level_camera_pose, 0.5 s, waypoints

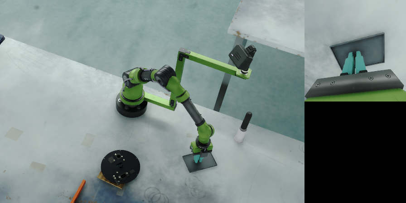R 362 1602 1053, 0 100 -3, 97 0 26, 10. Camera 2383, 6 75 66, 100 -9 0
R591901513500600497597500526010

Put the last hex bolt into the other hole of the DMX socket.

R590902513501600497597500526007
